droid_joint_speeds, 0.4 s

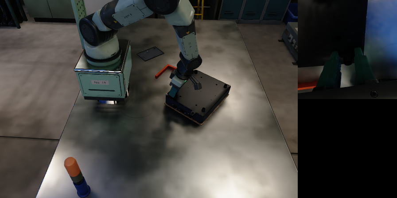R joints 35 51 29 124 -39 30 -125, 325 -69 80, -23 13 -97, -50 -86 0, 26. Camera 266 -872 831, -5 70 -71, 100 7 -1

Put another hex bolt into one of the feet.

[0.04, -0.13, 0.12, 0.04, 0.09, 0.11, -0.03, 0.72]
